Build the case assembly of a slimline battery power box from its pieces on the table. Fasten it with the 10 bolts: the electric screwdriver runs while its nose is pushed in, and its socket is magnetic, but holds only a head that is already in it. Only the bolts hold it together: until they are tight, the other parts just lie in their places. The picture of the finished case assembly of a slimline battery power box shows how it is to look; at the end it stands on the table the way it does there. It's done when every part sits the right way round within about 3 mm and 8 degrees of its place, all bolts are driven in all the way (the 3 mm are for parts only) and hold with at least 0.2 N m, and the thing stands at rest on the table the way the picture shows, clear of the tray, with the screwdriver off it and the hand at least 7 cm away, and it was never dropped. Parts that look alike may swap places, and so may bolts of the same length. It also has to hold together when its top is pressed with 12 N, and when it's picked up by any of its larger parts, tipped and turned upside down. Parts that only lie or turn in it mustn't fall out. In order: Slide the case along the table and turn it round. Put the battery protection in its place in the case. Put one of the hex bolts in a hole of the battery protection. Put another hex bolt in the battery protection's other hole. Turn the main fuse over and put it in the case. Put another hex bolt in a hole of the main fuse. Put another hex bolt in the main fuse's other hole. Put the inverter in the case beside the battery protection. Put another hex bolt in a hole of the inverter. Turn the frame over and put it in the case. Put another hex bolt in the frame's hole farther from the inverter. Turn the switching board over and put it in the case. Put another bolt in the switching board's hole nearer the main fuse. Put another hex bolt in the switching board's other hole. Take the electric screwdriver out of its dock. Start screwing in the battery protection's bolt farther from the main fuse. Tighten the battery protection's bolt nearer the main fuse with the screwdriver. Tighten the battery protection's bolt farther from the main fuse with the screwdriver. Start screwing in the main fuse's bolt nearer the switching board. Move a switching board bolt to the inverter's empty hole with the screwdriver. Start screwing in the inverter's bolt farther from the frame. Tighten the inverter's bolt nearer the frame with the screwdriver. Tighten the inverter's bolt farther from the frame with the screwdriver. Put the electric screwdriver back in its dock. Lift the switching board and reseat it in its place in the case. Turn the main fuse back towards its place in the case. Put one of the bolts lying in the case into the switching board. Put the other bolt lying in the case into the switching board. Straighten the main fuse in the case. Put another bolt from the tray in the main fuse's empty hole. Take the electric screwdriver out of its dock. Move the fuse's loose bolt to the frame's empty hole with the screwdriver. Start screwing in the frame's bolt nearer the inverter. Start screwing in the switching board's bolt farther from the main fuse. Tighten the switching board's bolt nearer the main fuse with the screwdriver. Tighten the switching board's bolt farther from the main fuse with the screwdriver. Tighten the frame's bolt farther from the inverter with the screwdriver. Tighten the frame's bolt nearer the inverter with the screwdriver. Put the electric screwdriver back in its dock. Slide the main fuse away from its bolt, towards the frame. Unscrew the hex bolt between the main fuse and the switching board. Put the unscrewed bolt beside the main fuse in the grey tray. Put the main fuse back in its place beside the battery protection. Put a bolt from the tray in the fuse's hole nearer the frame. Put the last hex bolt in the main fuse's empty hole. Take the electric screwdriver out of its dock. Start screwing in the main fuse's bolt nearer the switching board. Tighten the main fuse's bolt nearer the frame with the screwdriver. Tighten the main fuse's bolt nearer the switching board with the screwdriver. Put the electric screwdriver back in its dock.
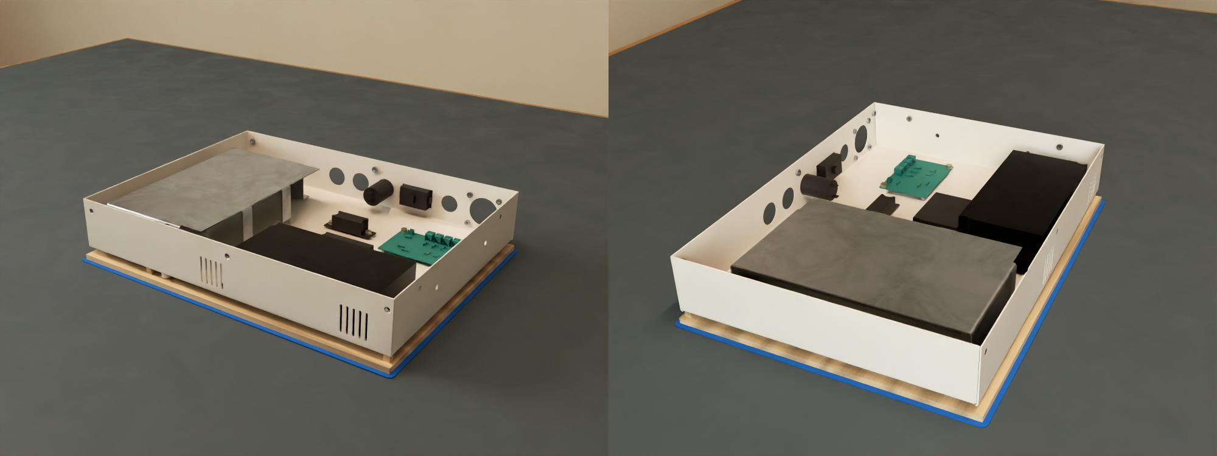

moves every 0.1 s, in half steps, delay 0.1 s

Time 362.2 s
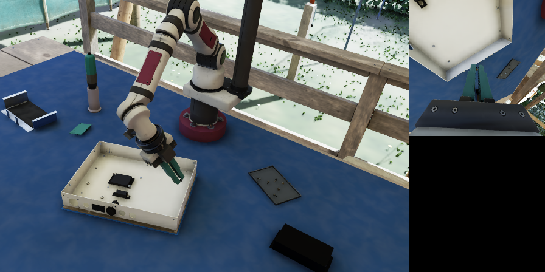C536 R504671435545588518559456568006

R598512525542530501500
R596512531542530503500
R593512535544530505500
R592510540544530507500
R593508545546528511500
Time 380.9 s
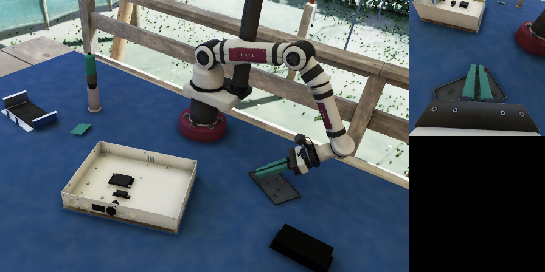C536 R559685464418556512509492599006

R460482471522516476500
R458482469522516476500
R455482470519516474500
R452480470516514472500
R452478470514512471500
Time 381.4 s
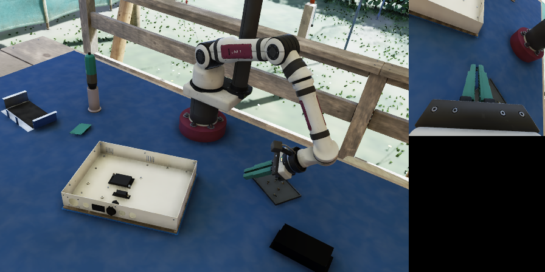C536 R548681456436568537520468593006

R451478472512512469500
R448480472509512467500
R447480471505512466500
R444480472502510467500
R438484473499510467500
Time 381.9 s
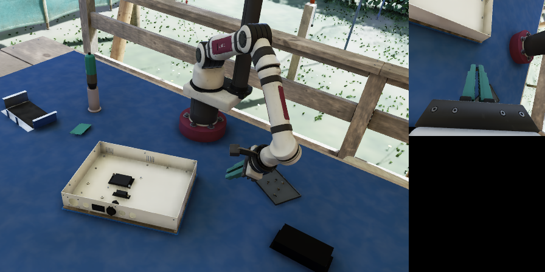C536 R534675448465579551519453586006

R436490473495510466500
R433496473489510467500
R427500474486508468500
R423502474484508471500
R416502473480510473500
